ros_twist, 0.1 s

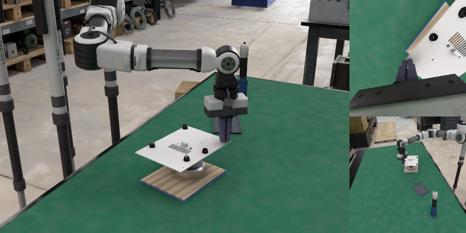R 750 -183 114, 1 0 -100, -78 -62 -1, 4. Base. Camera 1153 -1236 670, -43 81 -40, 88 47 -1

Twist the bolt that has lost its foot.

twist: {linear: {x: 0.000, y: 0.000, z: 0.000}, angular: {x: 0.00, y: 0.00, z: 0.00}}
gripper: {position: 0.000}
cmd_vel: {linear: {x: 0.000, y: 0.000}, angular: {z: 0.00}}
